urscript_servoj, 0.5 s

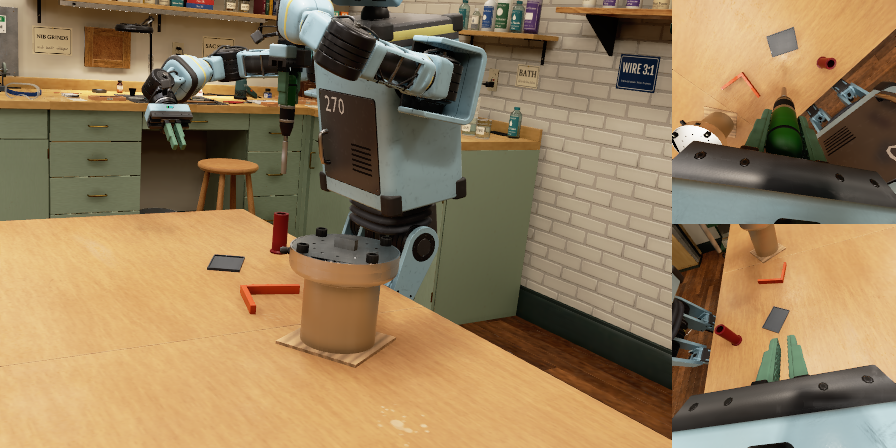R joints 87 69 -89 100 -47 59 -77, 430 -253 261, -1 77 -64, 100 2 0, 11. L joints 108 22 -72 122 -72 104 -137, 287 59 415, 0 1 -100, -87 -49 0, 35. Torso joints 506. Base. Camera 1146 1655 572, -52 -82 -24, -85 52 8
servoj([1.5217, 1.1958, -1.5604, 1.7526, -0.8185, 1.0210, -1.3481]) # right
rq_move(229) # right
servoj([1.8928, 0.3897, -1.2508, 2.1375, -1.2527, 1.8122, -2.3893]) # left
rq_move(175) # left
set_torso([0.506])
set_base([0.000, 0.000, 0.0000])

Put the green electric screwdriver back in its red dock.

servoj([1.5211, 1.1961, -1.5606, 1.7534, -0.8187, 1.0197, -1.3485]) # right
servoj([1.8940, 0.3901, -1.2491, 2.1368, -1.2506, 1.8130, -2.3895]) # left
rq_move(198) # left
set_base([0.000, -0.003, -0.0001])
